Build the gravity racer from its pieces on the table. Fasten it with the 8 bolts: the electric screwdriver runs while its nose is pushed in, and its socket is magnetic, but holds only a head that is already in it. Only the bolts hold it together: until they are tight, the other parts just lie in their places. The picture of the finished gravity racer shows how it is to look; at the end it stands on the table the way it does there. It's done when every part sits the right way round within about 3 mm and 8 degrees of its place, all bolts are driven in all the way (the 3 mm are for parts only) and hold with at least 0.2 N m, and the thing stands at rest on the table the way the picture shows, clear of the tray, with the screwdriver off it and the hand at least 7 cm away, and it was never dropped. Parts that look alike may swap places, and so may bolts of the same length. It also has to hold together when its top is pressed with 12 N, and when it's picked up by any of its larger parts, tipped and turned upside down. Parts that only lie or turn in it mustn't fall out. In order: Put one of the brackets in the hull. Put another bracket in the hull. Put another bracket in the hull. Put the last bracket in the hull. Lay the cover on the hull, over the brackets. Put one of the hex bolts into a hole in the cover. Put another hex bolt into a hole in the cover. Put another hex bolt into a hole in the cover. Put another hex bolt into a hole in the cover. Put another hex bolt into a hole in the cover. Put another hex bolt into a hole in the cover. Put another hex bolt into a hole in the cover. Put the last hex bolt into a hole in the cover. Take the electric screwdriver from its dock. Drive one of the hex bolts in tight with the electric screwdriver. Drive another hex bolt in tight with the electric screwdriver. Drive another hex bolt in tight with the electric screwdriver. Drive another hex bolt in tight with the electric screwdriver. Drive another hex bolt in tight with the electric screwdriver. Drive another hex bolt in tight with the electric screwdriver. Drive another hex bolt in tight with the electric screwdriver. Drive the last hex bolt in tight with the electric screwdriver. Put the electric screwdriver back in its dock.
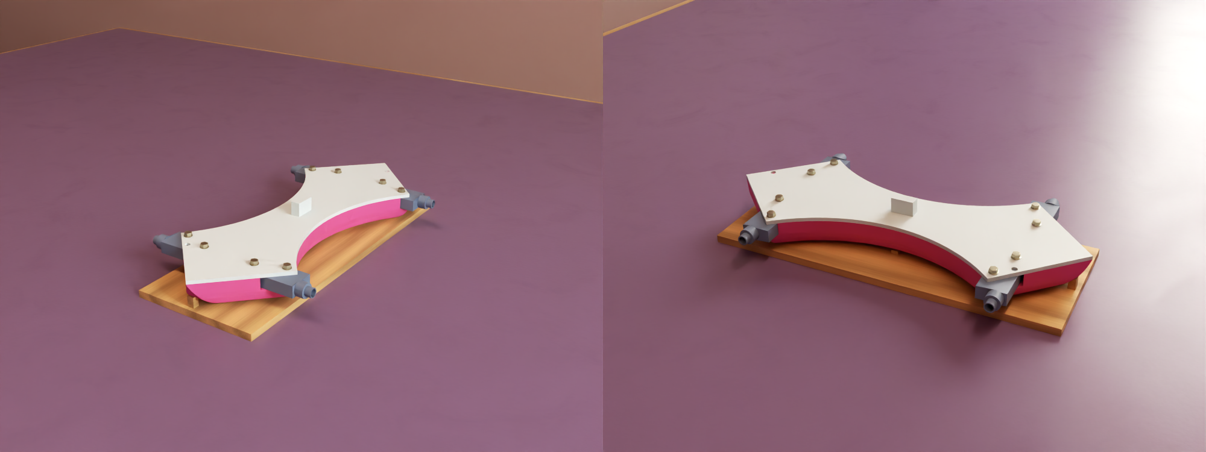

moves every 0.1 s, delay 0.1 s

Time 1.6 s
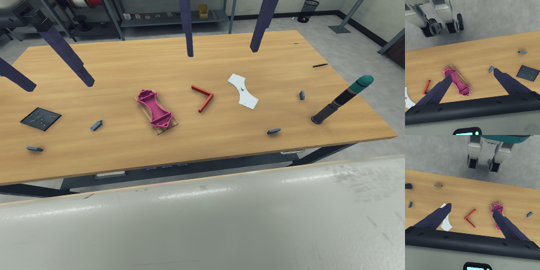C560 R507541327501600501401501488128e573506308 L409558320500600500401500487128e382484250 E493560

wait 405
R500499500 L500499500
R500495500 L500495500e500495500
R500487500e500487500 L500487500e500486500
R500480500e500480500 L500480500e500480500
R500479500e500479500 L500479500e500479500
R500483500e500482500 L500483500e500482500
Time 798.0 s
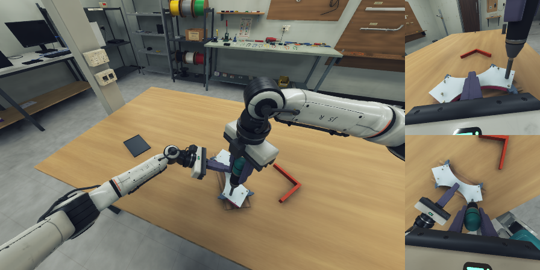C543 R527596305500600499551500414036e600540291 L532628330593536496496499400000e421590277 E500544

R501507500
R501508500
hold
hold
hold
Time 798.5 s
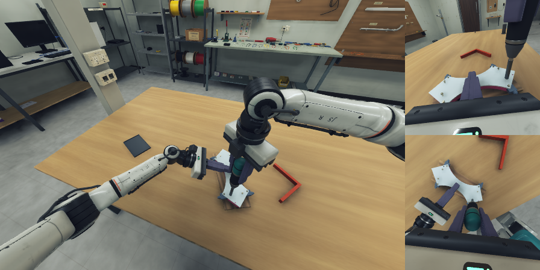C543 R527596305500600500551500414036e600540291 L532628330593536496496499400000e421590277 E500544

R501507500
hold
hold
hold
hold
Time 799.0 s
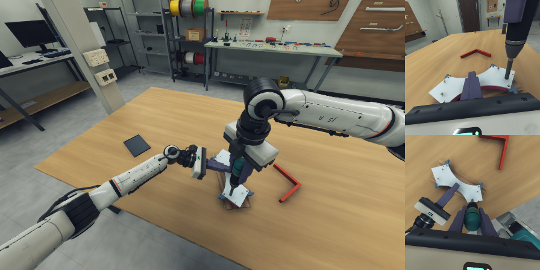C543 R527596305500600500551500414036e600540291 L532628330593536496496499400000e421590277 E500544

R501507500
hold
R500507500
hold
R501507500
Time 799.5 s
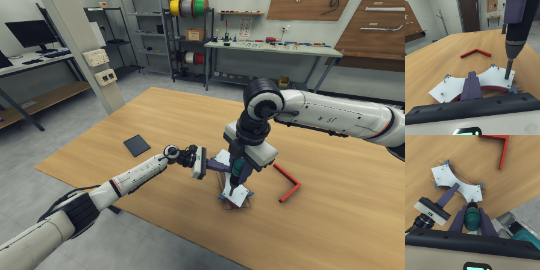C543 R527596305500600500550500414036e600540291 L532628330593536496496499400000e421590277 E500544

hold
R501507500
hold
hold
R501507501
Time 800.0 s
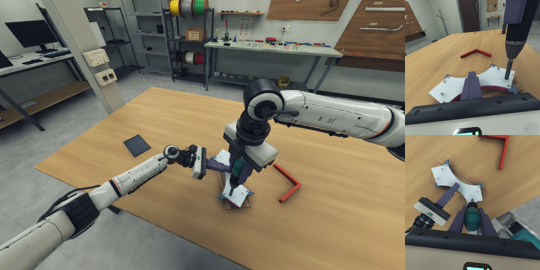C543 R527596305500600500551500414036e600541291 L532628330593536496496499400000e421590277 E500544

hold
R501507500
hold
hold
hold
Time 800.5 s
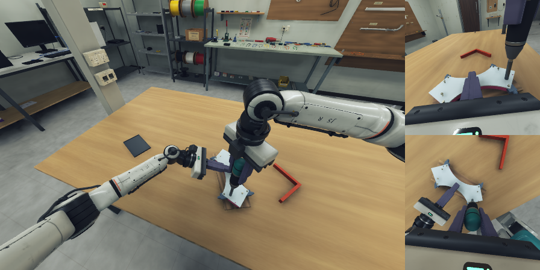C543 R527596305500600499551500414036e600541291 L532628330593536496496499400000e421590277 E500544

hold
R501507500
hold
hold
hold
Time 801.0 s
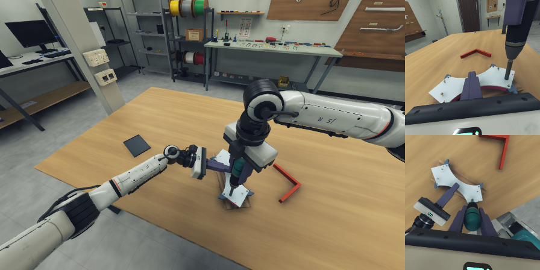C543 R527597305500600500551500414036e600541291 L532628330593536496496499400000e421590277 E500544

hold
R501507501
hold
hold
hold
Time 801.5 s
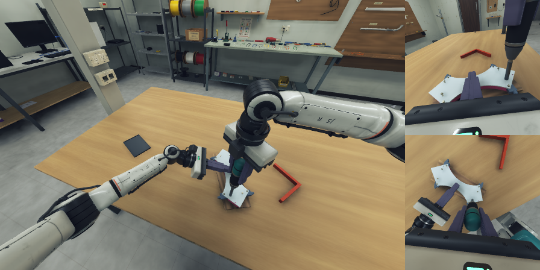C543 R527597305500600499551500414036e600541291 L532628330593536496496499400000e421590277 E500544

hold
hold
hold
hold
hold
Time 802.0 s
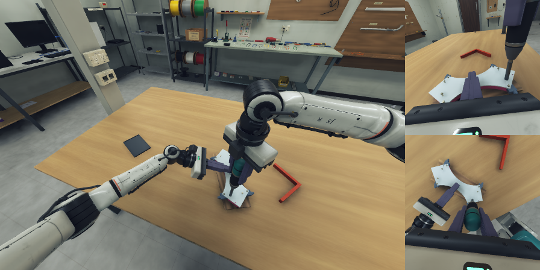C543 R527597305500600499551500414036e600541291 L532628330593536496496499400000e421590277 E500544

hold
Re494537498
hold
hold
R500505500
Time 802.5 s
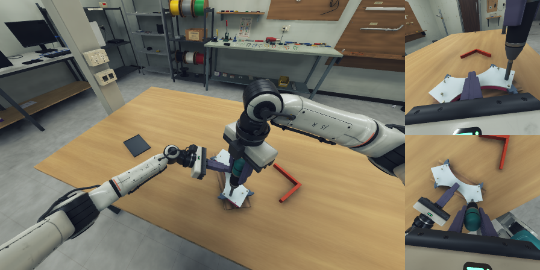C544 R527599306500600499550500414036e598551291 L532630330593536496496499400000e420592277 E500544

R500503500e502496499
R501498500e503489500
R501492501e504483501
R503488501e505480500
R508481502e508476498 L498505500
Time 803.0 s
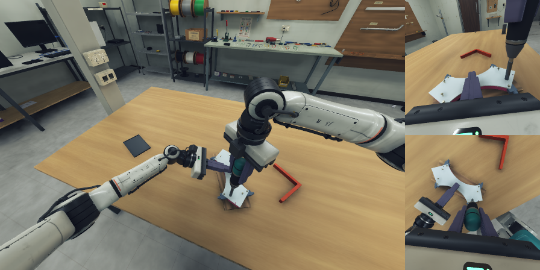C543 R527595305499600499551500414036e599545291 L532628330593536496496499400000e421590276 E500544

R514485502e514476493
R522495503 Le499501500
R524502503e520495486
R519505502
R511503502
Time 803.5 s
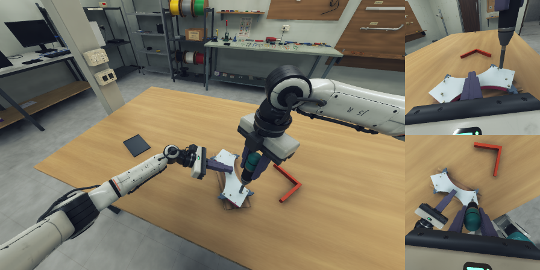C544 R538593307499600499550500413036e608538285 L531629330593536496496499400000e420592277 E500544

R505502500
hold
hold
hold
hold
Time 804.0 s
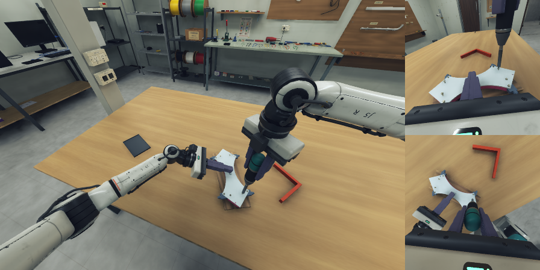C544 R539594307500600499550500413036e609539284 L531629330593536496496499400000e420592277 E500544

hold
hold
hold
hold
hold
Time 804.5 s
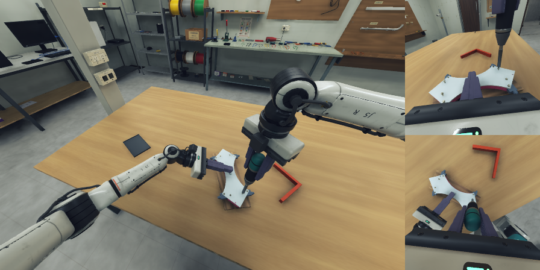C544 R539594307500600499550500413036e609539284 L531629330593536496496499400000e420592277 E500544

hold
hold
hold
hold
hold
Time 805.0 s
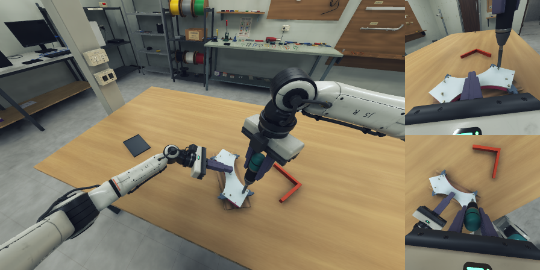C544 R539594307500600499550500413036e609539284 L531629330593536496496499400000e420592277 E500544

hold
hold
hold
hold
hold
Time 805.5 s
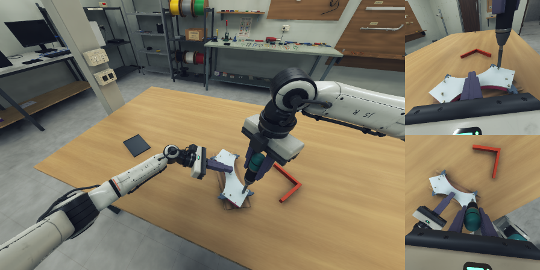C544 R539594307500600499550500413036e609539284 L531629330593536496496499400000e420592277 E500544

hold
hold
hold
hold
hold
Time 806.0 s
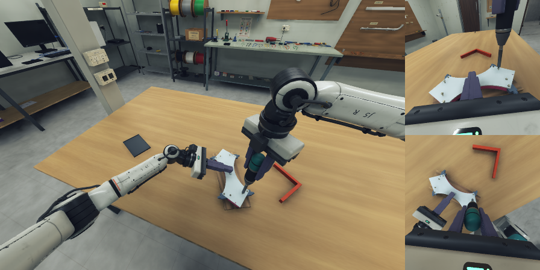C544 R539594307500600499550500413036e609539284 L531629330593536496496499400000e420592277 E500544

hold
hold
hold
hold
hold
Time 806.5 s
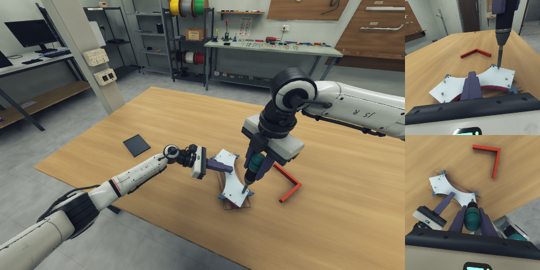C544 R539594307500600499550500413036e609539284 L531629330593536496496499400000e420592277 E500544

hold
hold
hold
hold
hold
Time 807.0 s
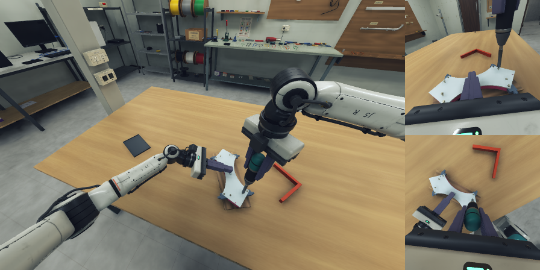C544 R539594307500600499550500413036e609539284 L531629330593536496496499400000e420592277 E500544

hold
hold
hold
hold
hold
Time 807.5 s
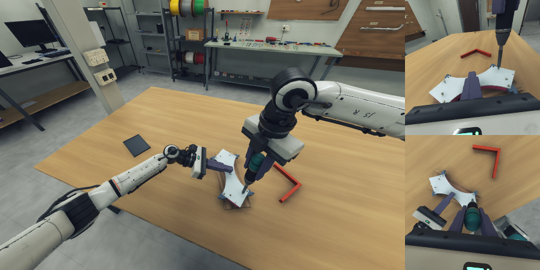C544 R539594307500600499550500413036e609539284 L531629330593536496496499400000e420592277 E500544

hold
hold
hold
hold
hold
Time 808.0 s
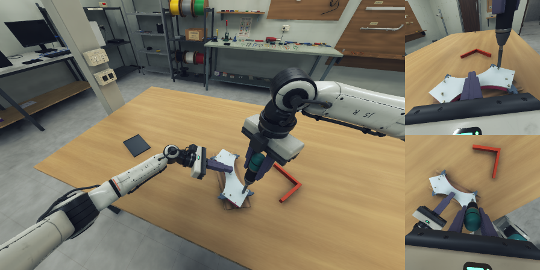C544 R539594307500600499550500413036e609539284 L531629330593536496496499400000e420592277 E500544

hold
hold
hold
hold
hold
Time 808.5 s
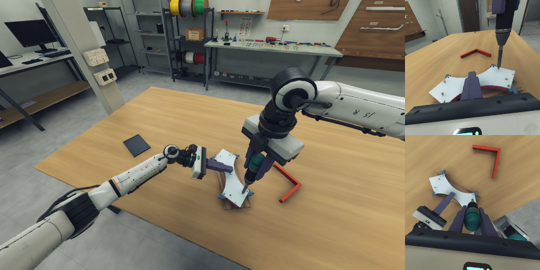C544 R539594307500600499550500413036e609539284 L531629330593536496496499400000e420592277 E500544

hold
hold
hold
hold
hold
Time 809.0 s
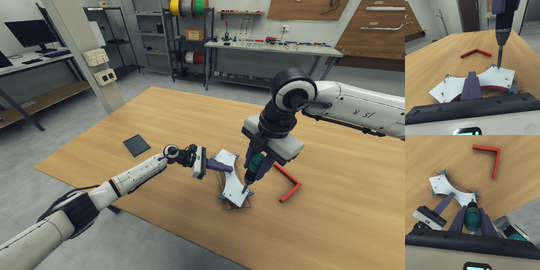C544 R539594307500600499550500413036e609539284 L531629330593536496496499400000e420592277 E500544

hold
hold
hold
hold
hold
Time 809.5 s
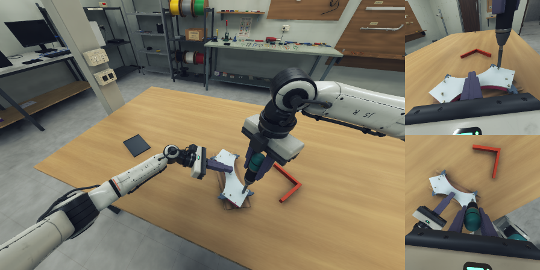C544 R539594307500600499550500413036e609539284 L531629330593536496496499400000e420592277 E500544

hold
hold
hold
hold
hold
